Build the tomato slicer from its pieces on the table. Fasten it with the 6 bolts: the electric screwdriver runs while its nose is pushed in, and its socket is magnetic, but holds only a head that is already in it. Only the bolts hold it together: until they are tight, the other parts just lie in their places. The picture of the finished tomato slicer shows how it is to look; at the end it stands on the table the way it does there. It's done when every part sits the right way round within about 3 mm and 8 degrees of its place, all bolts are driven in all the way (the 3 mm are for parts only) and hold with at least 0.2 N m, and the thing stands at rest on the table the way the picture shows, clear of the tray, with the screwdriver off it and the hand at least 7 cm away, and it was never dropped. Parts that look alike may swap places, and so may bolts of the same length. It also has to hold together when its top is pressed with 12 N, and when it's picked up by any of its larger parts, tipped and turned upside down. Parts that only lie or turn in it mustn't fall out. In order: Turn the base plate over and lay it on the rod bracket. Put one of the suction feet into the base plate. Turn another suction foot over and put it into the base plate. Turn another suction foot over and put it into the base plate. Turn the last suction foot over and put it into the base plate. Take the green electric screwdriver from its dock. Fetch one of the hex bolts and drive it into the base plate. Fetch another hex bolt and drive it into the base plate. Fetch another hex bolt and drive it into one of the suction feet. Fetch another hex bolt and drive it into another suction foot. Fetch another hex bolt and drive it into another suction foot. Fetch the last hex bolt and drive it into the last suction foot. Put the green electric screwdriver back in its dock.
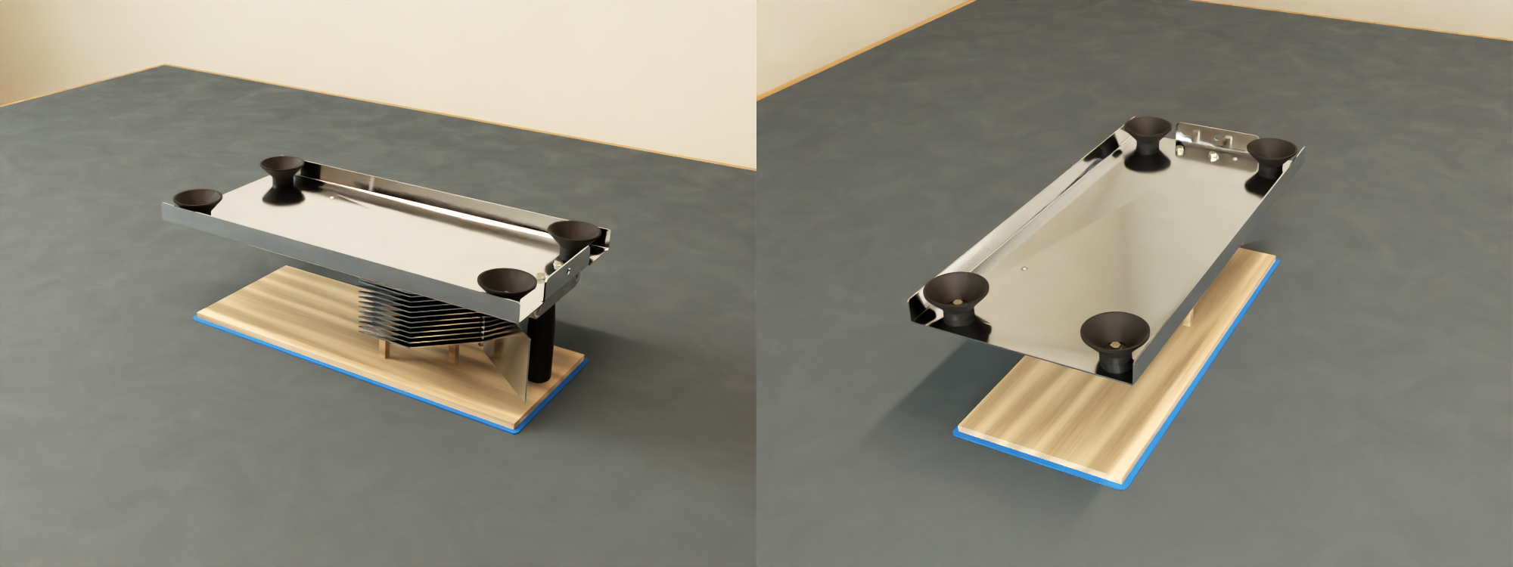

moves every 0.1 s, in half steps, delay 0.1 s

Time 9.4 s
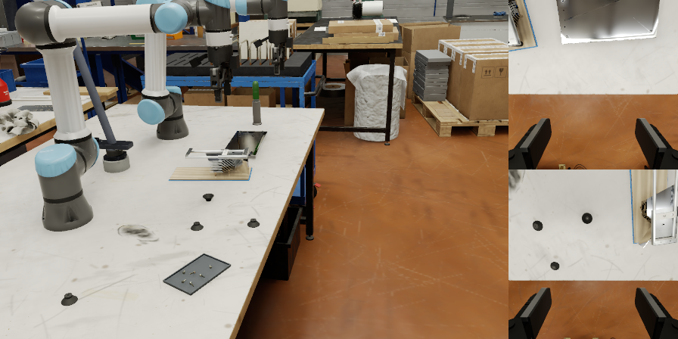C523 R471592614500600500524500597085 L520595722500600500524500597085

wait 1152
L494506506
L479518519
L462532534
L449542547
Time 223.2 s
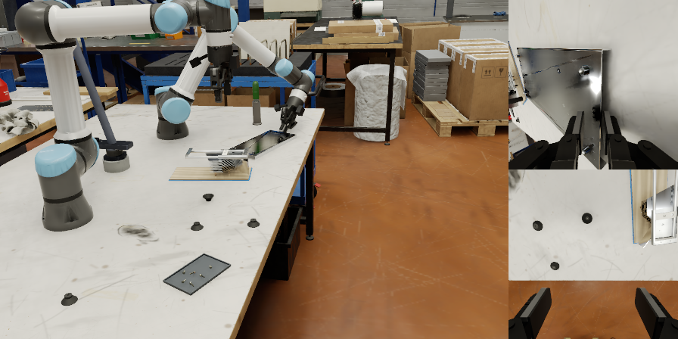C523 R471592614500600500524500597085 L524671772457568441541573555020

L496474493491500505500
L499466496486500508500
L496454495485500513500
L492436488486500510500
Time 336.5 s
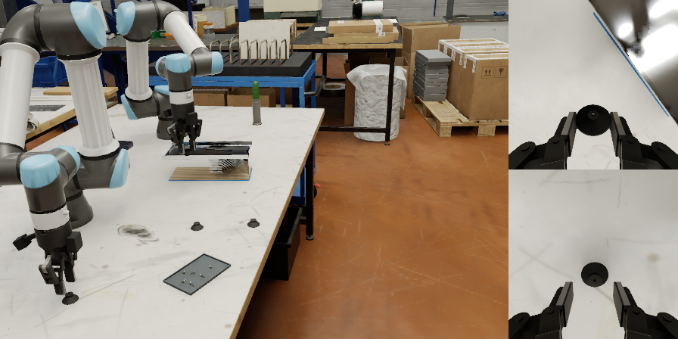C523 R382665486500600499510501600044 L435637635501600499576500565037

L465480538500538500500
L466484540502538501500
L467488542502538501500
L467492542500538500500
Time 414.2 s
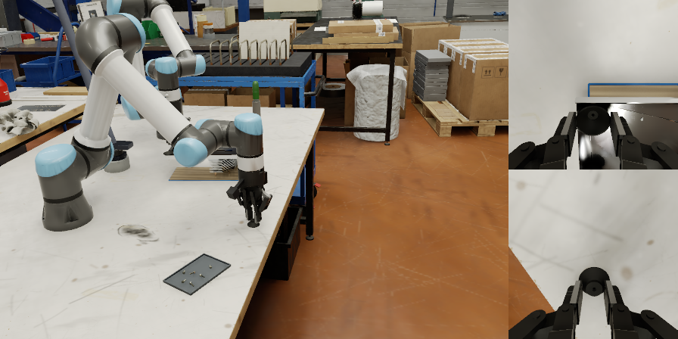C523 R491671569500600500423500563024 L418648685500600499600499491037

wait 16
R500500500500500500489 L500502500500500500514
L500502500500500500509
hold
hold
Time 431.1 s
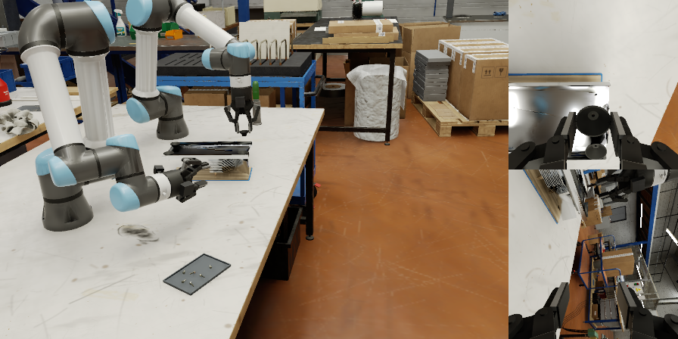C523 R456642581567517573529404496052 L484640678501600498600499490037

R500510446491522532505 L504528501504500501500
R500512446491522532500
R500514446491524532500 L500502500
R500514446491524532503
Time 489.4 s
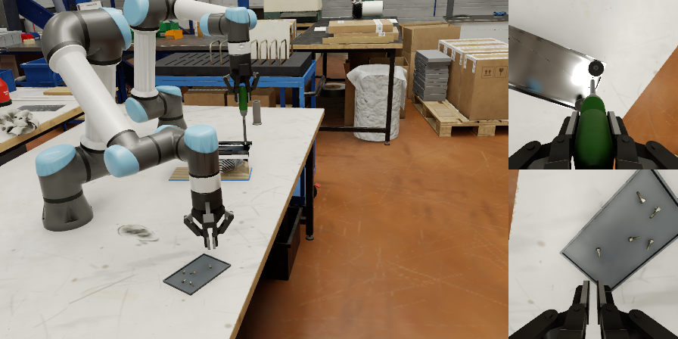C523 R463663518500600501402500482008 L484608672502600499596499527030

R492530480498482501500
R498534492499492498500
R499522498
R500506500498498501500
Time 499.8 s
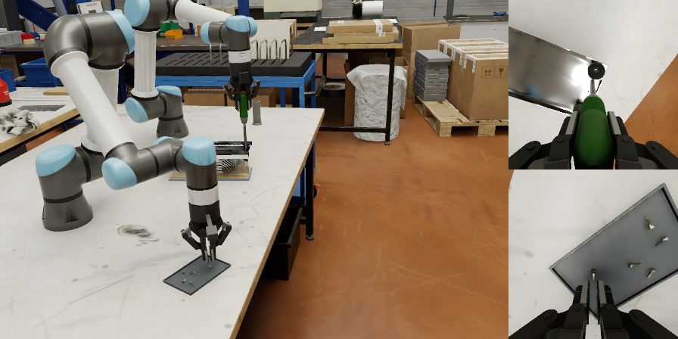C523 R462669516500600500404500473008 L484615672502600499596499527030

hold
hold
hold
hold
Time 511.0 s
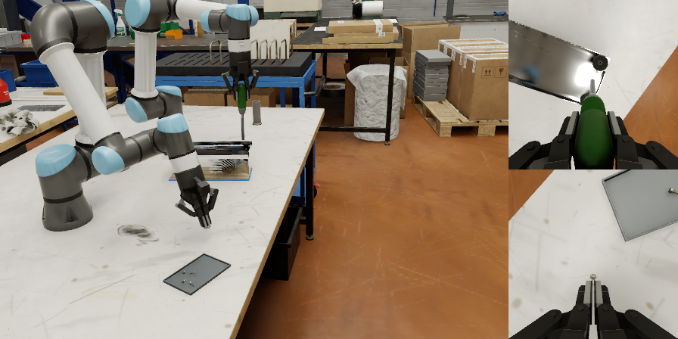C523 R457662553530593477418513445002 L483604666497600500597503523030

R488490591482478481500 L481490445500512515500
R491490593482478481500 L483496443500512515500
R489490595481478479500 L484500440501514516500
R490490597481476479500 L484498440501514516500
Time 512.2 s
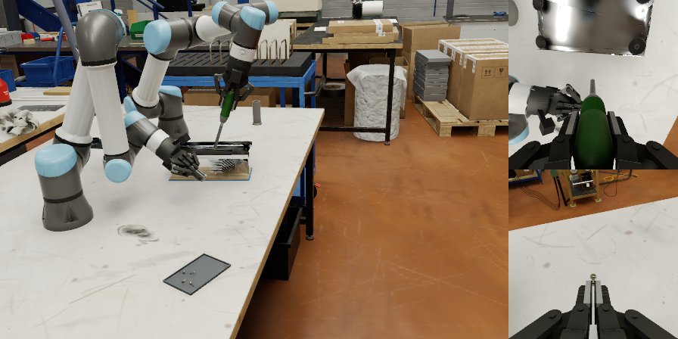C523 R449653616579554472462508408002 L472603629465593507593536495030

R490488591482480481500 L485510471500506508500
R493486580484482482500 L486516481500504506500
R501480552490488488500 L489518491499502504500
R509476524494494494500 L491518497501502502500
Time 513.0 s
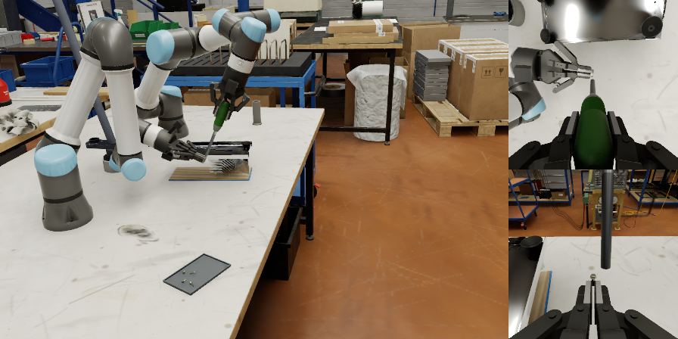C523 R448647633589540478475500403002 L468607624461591509591540491030

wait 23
R501500498
R501500491499500498500
R502498485496500495500
R501498483496500495500
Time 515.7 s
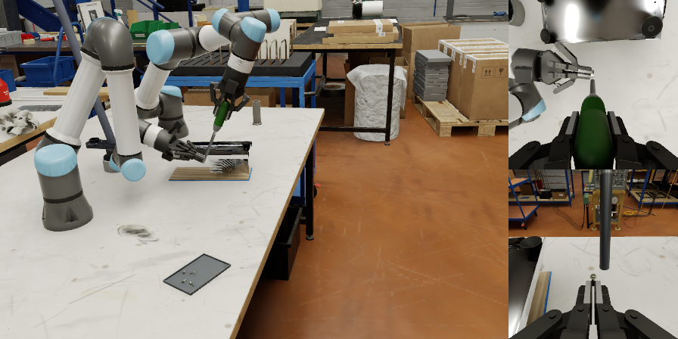C523 R448647631589539478476500403002 L468607624461591509591540491030

R502498485498500494500
R502498493
R501496498
R500494500
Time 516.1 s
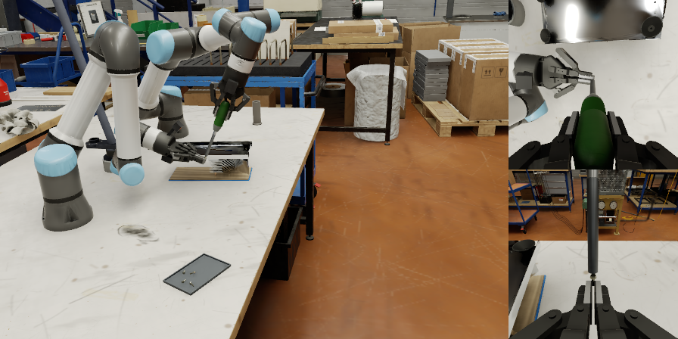C523 R449647629590536477476500403002 L468607624461591509591540491030

R502494499
R504496499
R504498499
R504500499
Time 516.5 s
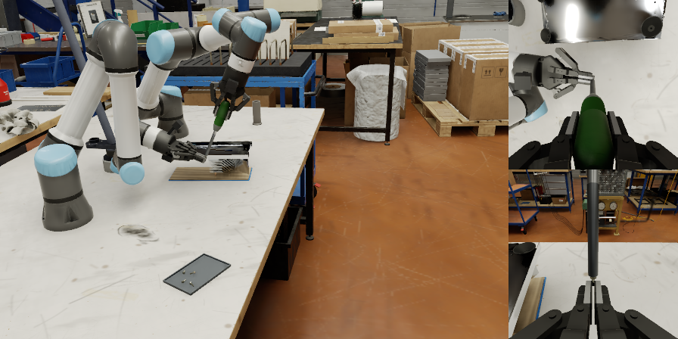C523 R449646629590536477476500403002 L469607624461591509591540491030

R504500499
R504500499 L499502502501500502500
R504500501501500502500
R502496501502500512500
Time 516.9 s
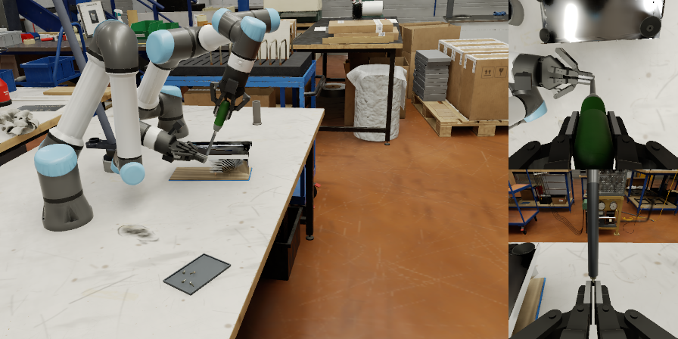C523 R449646629590536477476500403002 L469607624461592509591540491030

R502494499504500522500
R499494498508500527500 L496500499
R496494499508500527500
R496494501506500525500 L496500501
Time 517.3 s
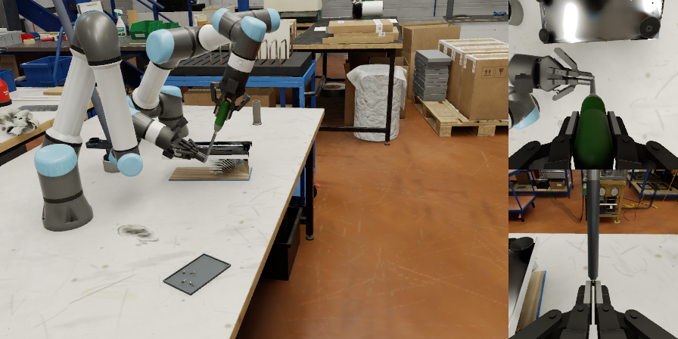C523 R450645629584551479476500403002 L469607624461592509591539491030

R498494501504500522500 L498502501505492503500
R498494499503500511500 L498500501520456498500
L496500501536420493500
L498502501543404491500
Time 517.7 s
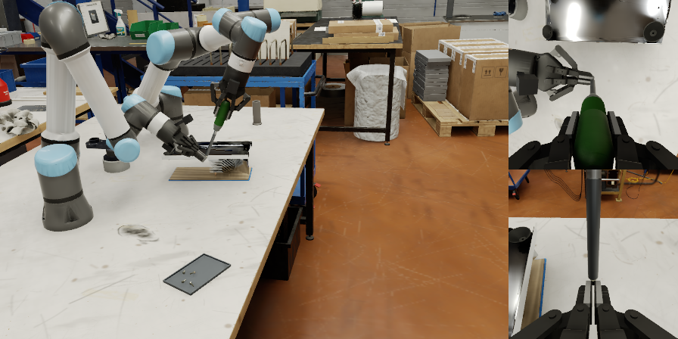C523 R449645629577561481476499403002 L469607624461591509591538516030

L498500501543406491500
R502498501 L500500500545404490500
L498498501539414492500
L498500501524450495500
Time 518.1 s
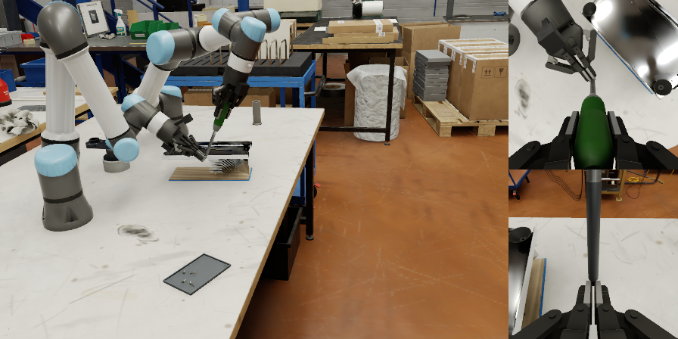C523 R449644629577561481476499403002 L469607624461591511557515581030

L498500499508482500500
hold
hold
L498500501
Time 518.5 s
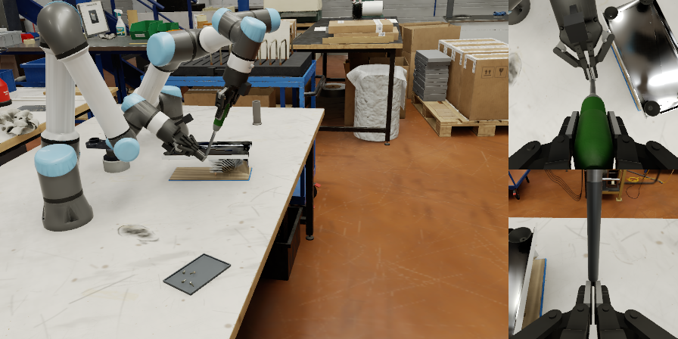C523 R449644629577561481476499403002 L468607624461591511544508590030

hold
hold
hold
hold
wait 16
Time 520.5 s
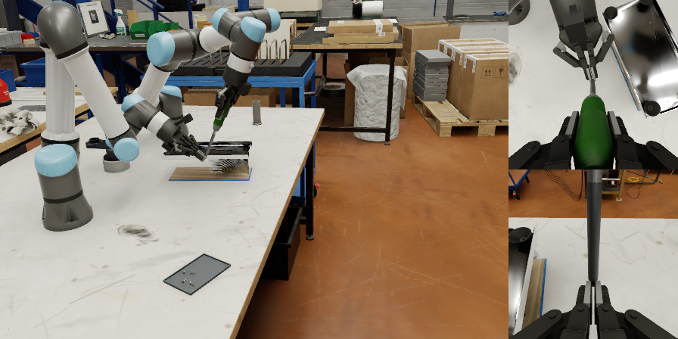C523 R449644629577561481476499403002 L468607624461591511544508589030

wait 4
R500500500500500500514
R500500500500500500504
hold
R500502500
R496504499
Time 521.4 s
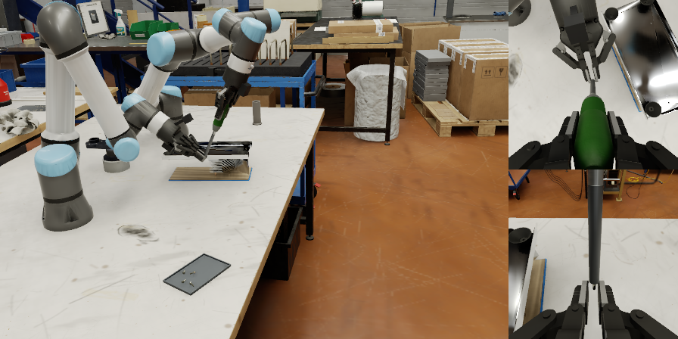C523 R449644629577561481476499403010 L468607624460591511544509589030

R481512491501504502500 L509482503499502498500
R466518479502506506500 L519464509497506497500
R473520446503514511500 L523466522494514494500
R490518411503520516504 L520482540493524492500
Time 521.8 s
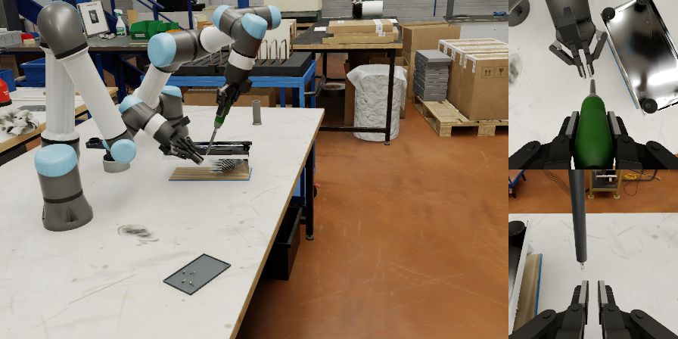C523 R444647626574563479473500404010 L471603625462592510547510588030

R500518396504524520500 L518494551492530488500
R502518395506526521497 L516498554490530486500
R501516395508528520500 L517498555489530485500
R502514397508528520500 L517498555489530485500
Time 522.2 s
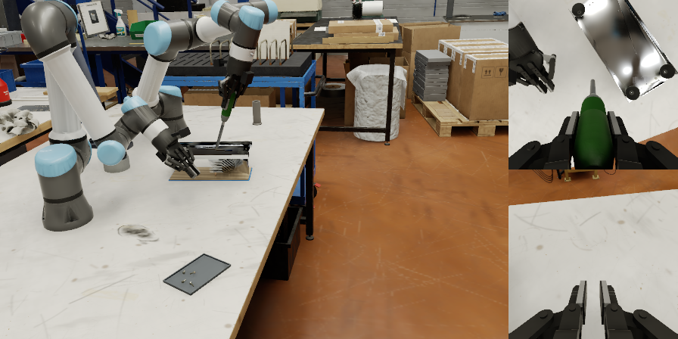C523 R444651603560574470456499410012 L475602636472595511566510575030

R503512394510528520500 L516498554489530485500
R505512392510530518500 L518500553490530486500
R503512393512530517500 L519500555492530486500
R503514393513530517500 L519500555492530486500
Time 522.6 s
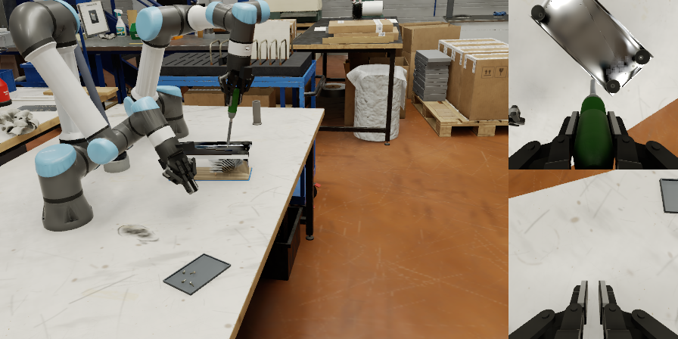C523 R445655580542584466439499421012 L479603648485598508582508557030

R501514395513528517505 L518498553490530486500
R501514393515530516500 L519498555490530486500
R502512391515530514500 L515502548490528486500
R502512389516530512497 L510510541492524488500
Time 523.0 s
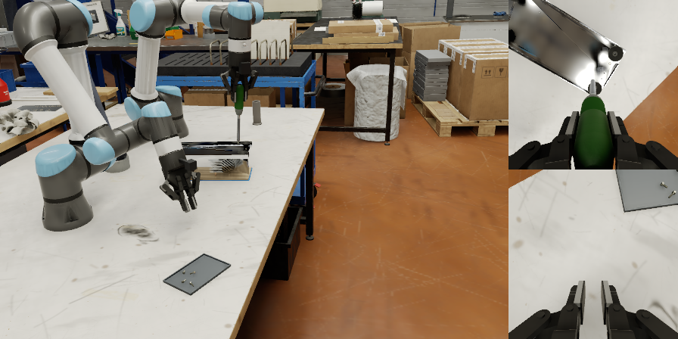C523 R445658557525592469423499436017 L483603660496600502593503537030

R502512389518532511500 L506520527496516493500
R503512394518532511500 L504526513499506496500
R505512394518530511500 L501522504
R505510394517530509500 L500508500
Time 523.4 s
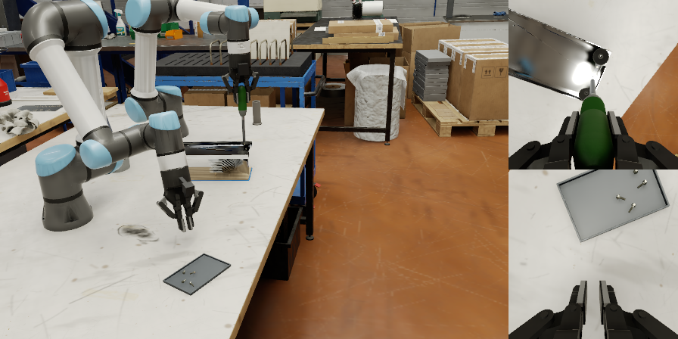C523 R446661534510597478411500455013 L484608665501600499596499528030

R505508394519532507500
R506508396520532504500
R504514403518530505500
R503522413518528503500
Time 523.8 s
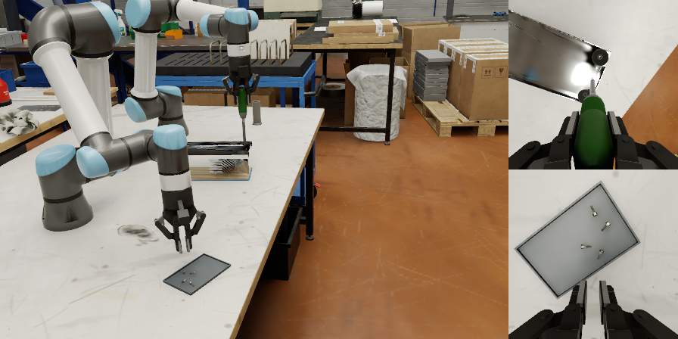C523 R447663511502600492403500477013 L484608665501600500596499528030

R503530441511520501500
R501534468504510501500
R501524489
R499508496500500500500
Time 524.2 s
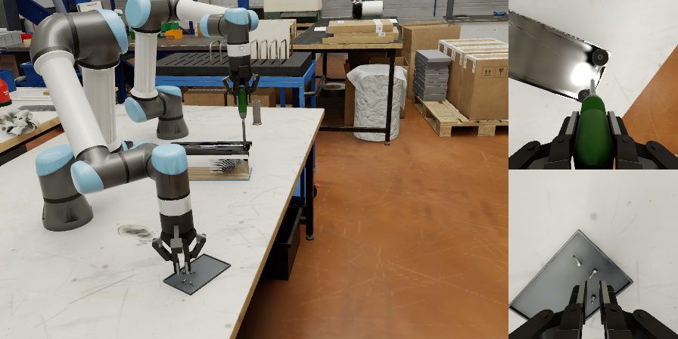C523 R448669500500600500401500489013 L484608665501600499596499528030

R500500500
hold
hold
hold
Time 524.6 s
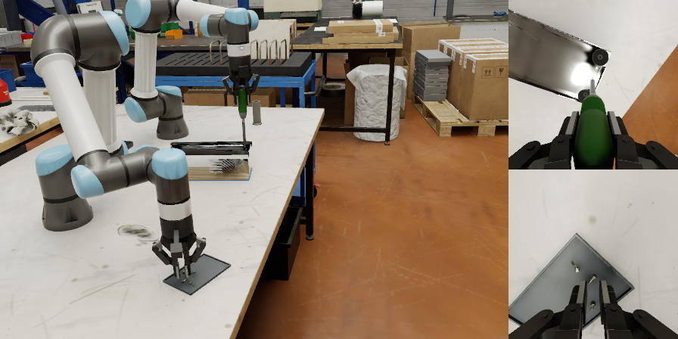C523 R447670500500600500401500489013 L484608665501600500596499528030

hold
hold
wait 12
L500502500
L498508499
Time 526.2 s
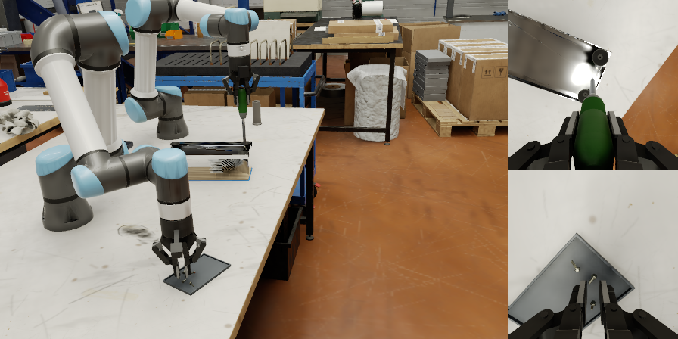C523 R447670500500600500401500489013 L484608665501600500596499528030

L498514499
L499514498
L500512500
L500508500
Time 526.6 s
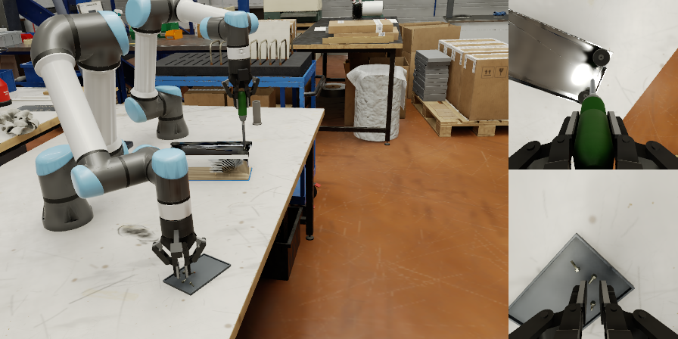C523 R447670500500600500401500489013 L484611664501600500596499528030

L502506499
L502504501
L501504502
hold
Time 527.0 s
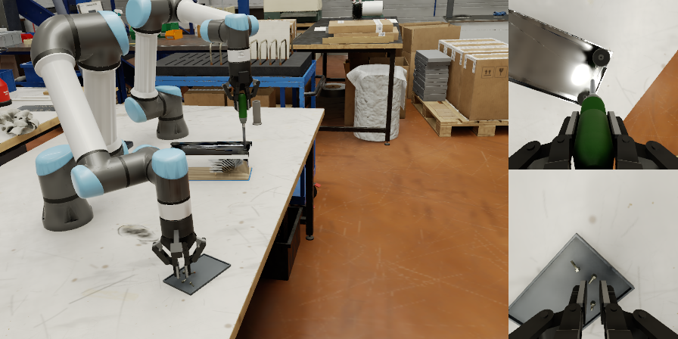C523 R447670500500600500401500489013 L484613665501600500596499528030

hold
L499500498
hold
hold
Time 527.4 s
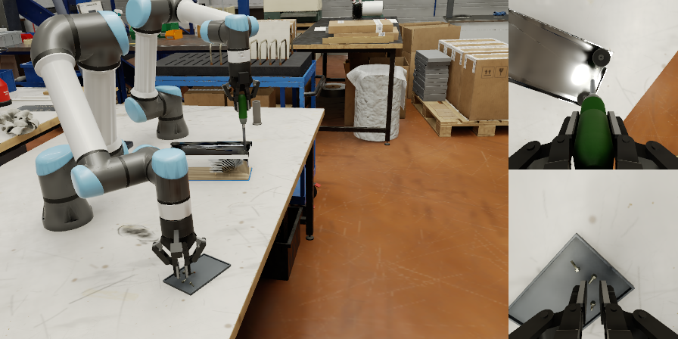C523 R447670500500600500401500489013 L484613664501600500596499528030

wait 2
L500502500
L500508500
L500508500
L500506500
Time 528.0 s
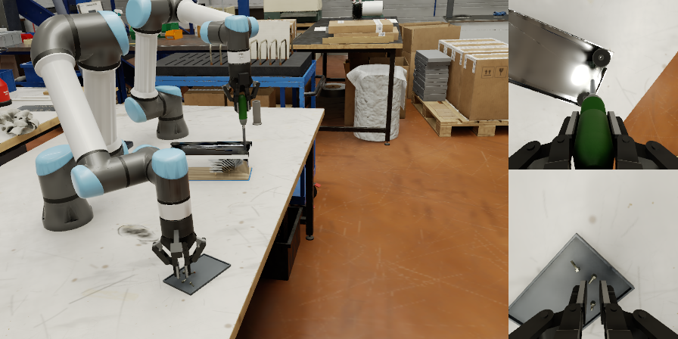C523 R447670500500600500401500489013 L484614664501600500596499528030

L500510500
hold
L500508500
hold
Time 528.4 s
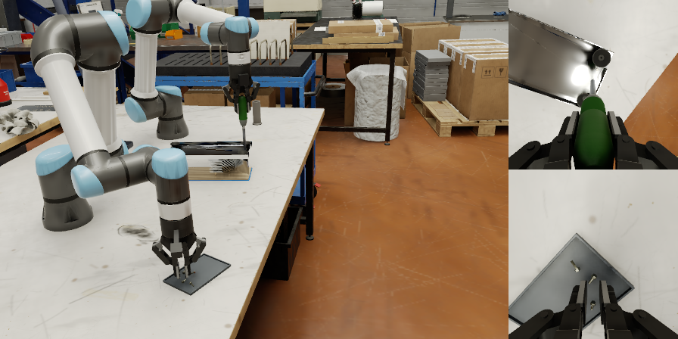C523 R447670500500600500401500489013 L484615664501600500596499528030

L500508500
hold
hold
hold
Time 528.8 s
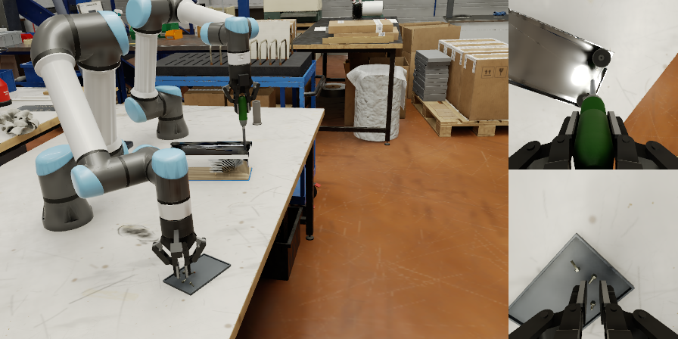C523 R447670500500600500401500489013 L484615664501600500596499528030

hold
L500508500
L500510500
hold
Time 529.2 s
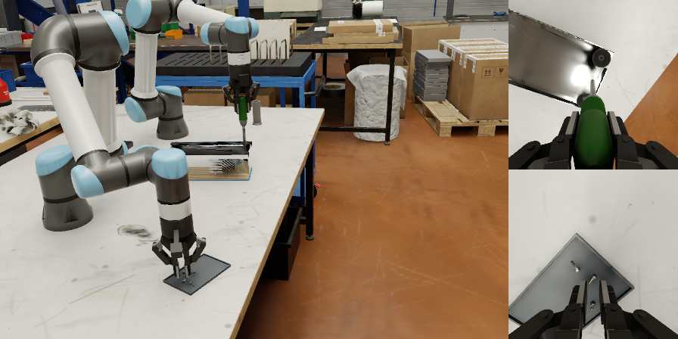C523 R447670500500600500401500489013 L484615664501600500596499528030

hold
L500510500
hold
R500506500
